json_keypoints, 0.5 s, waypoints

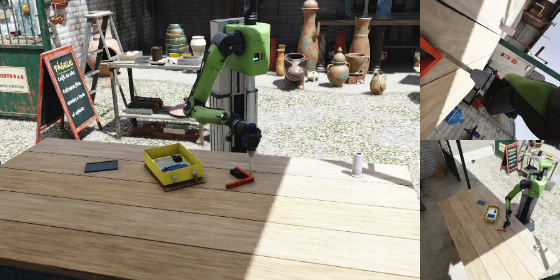R 564 -353 936, 78 -62 -11, 61 78 -10, 0, tips 36 63 103, 19 35 71, 6 34 70, -9 30 66. Base. Camera 1873 -1265 1590, -81 45 -37, 50 87 -3
{"arm": {"points": [470.3, -278.9, 948.7, 557.4, -361.2, 936.8, 569.6, -345.5, 934.7], "thumb": [35.8, 62.7, 103.3], "index": [19.4, 35.1, 71.2], "middle": [5.7, 34.1, 70.3], "ring": [-8.9, 30.2, 66.0]}, "base": [0.0, 0.0, 0.000]}

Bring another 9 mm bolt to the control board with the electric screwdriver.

{"arm": {"points": [468.3, -286.2, 948.8, 555.5, -368.2, 935.9, 567.7, -352.5, 933.8], "thumb": [34.6, 65.4, 101.9], "index": [20.6, 46.1, 56.2], "middle": [6.1, 43.1, 58.3], "ring": [-10.2, 41.2, 53.0]}}
